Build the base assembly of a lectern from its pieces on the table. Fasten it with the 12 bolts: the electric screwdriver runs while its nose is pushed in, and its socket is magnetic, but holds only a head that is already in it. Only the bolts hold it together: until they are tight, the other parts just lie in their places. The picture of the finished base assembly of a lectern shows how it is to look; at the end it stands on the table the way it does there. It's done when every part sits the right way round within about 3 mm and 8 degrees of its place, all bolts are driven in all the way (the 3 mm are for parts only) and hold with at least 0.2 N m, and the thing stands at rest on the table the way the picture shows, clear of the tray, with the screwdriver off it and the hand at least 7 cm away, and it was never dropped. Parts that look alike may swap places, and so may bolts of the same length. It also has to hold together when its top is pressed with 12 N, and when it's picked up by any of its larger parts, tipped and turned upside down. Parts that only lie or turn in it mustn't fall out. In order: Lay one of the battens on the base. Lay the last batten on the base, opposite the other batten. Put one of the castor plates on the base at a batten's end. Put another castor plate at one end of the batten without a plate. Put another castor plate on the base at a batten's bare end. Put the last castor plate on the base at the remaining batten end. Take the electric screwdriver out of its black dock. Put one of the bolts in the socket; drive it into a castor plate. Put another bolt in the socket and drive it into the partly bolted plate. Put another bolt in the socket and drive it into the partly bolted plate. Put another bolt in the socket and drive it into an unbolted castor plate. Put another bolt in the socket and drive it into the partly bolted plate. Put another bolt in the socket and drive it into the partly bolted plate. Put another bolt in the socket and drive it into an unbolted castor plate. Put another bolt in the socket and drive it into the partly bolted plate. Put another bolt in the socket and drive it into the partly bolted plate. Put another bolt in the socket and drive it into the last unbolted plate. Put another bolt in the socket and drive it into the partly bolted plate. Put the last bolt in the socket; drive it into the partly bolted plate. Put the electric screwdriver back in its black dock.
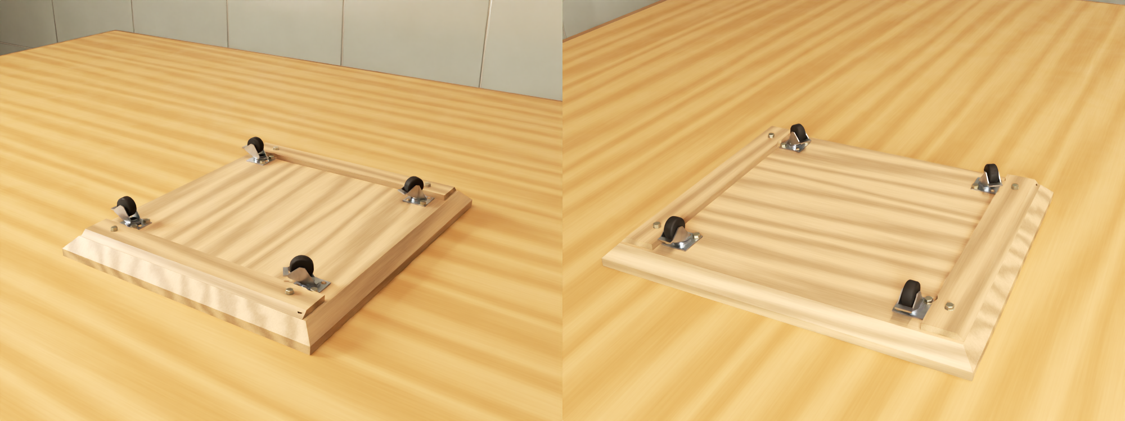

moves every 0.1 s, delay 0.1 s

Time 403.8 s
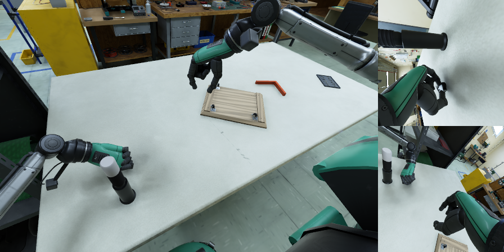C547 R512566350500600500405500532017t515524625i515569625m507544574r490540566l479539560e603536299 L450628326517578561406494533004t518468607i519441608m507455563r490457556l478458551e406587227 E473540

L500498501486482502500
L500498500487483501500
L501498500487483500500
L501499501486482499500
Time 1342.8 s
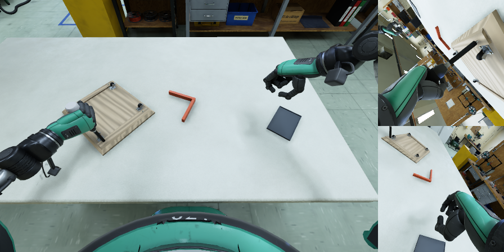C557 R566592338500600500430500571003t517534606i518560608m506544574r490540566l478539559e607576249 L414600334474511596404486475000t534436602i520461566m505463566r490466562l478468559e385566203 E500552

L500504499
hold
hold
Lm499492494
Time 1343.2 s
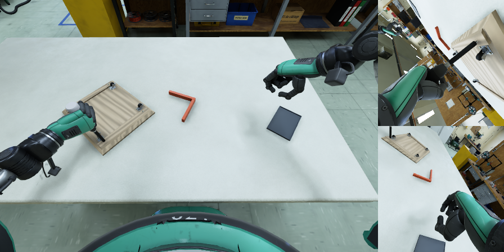C557 R566592338500600500430500571003t517534606i518560608m506544574r490540566l478539559e607576249 L414601334474511596404486475000t534436602i520461566m505463566r491466562l478468559e385566204 E500552

L500504499
Lr499492494
hold
hold
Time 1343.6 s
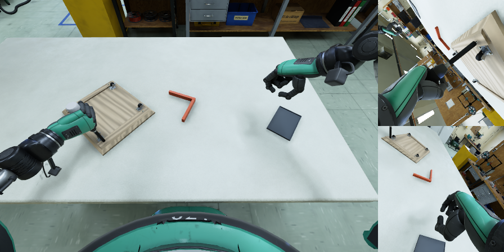C557 R566592338500600500430500571003t517534606i518560608m506544574r490540566l478539559e607576249 L414601334474511596404486475000t534436602i520461566m505463566r491466562l478468559e385567204 E500552

L500504499
Lm500492495
hold
hold
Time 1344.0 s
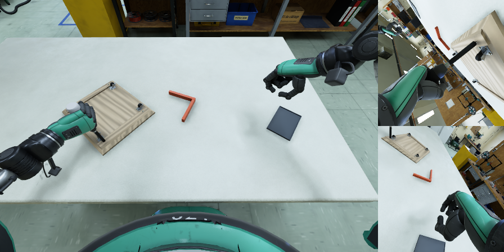C557 R566592338500600500430500571003t517534606i518560608m506544574r490540566l478539559e607576249 L414601334474511596404486475000t534436602i520461566m505463566r491466562l478468559e385567204 E500552

L500504499
hold
hold
hold
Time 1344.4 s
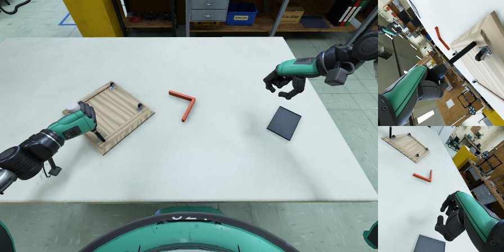C557 R566592338500600500430500571003t517534606i518560608m506544574r490540566l478539559e607576249 L414601334474511596404486475000t534436602i520461566m505463566r491466562l478468559e385567204 E500552

Lm500492494
Lr498492494
L500504499
hold
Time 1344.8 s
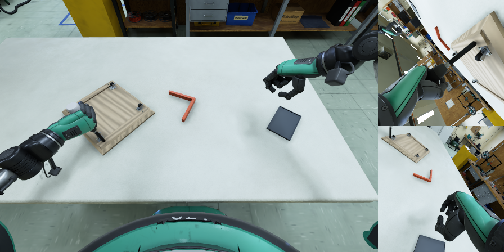C557 R566592338500600500430500571003t517534606i518560608m506544574r490540566l478539559e607576249 L414601334474511596404486475000t534436602i520461566m505463566r490467562l478468559e385567204 E500552

hold
hold
Lm501492495
L500504499r500491494
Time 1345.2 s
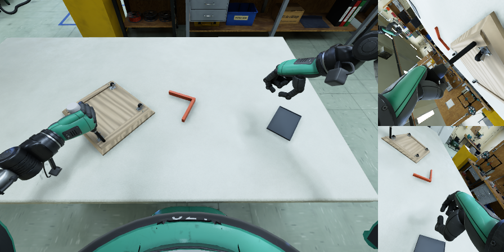C557 R566592338500600500430500571003t517534606i518560608m506544574r490540566l478539559e607576249 L414601334474511596404486475000t534436602i520461566m506463566r490467562l478468559e385567204 E500552

hold
hold
hold
Lm499492495
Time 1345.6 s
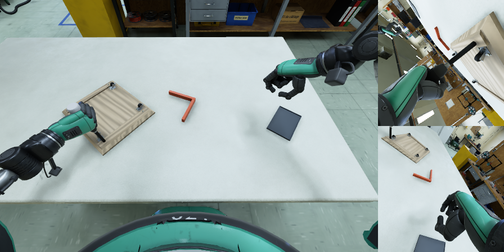C557 R566592338500600500430500571003t517534606i518560608m506544574r490540566l478539559e607576249 L414602334474511596404486476000t534436602i520461566m506463566r491466562l478468559e385567204 E500552

hold
L500504498
hold
hold
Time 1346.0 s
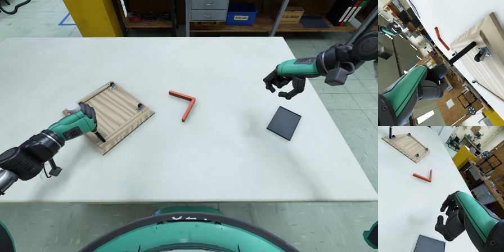C557 R566592338500600500430500571003t517534606i518560608m506544574r490540566l478539559e607576249 L414602334474511596404486475000t534436602i520461566m505463566r491466562l478468559e385567203 E500552

hold
hold
Lr498492494
L500504499
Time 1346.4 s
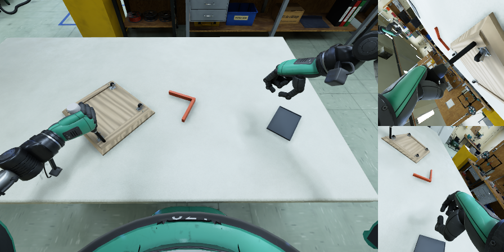C557 R566592338500600500430500571003t517534606i518560608m506544574r490540566l478539559e607576249 L414602334474511596404486475000t534436602i520461566m505463566r491467562l478468559e385567203 E500552

hold
hold
hold
hold
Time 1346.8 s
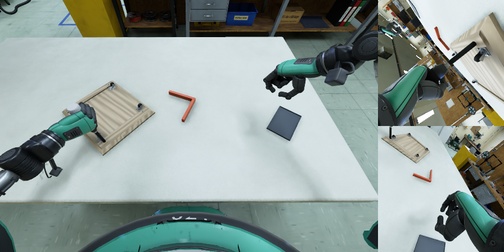C557 R566592338500600500430500571003t517534606i518560608m506544574r490540566l478539559e607576249 L414602334474511596404486475000t534436602i520461566m505463566r490467562l478468559e385567204 E500552

hold
Lr500491494
hold
hold
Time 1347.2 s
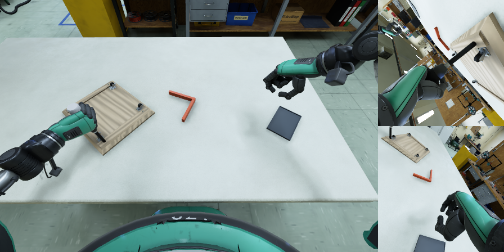C557 R566592338500600500430500571003t517534606i518560608m506544574r490540566l478539559e607576249 L414602334474511596404486475000t534436602i520461566m505463566r491466562l478468559e385567204 E500552

Ll500492491
hold
hold
hold
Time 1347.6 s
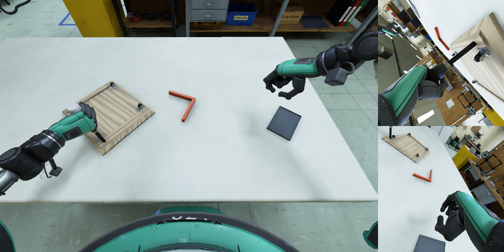C557 R566592338500600500430500571003t517534606i518560608m506544574r490540566l478539559e607576249 L414602334474511596404486475000t534436602i520461566m505463567r491466562l478468559e385567204 E500552

L500499499
L499490499i501492491
L500487499
L501489499m500492494
Ll500493490
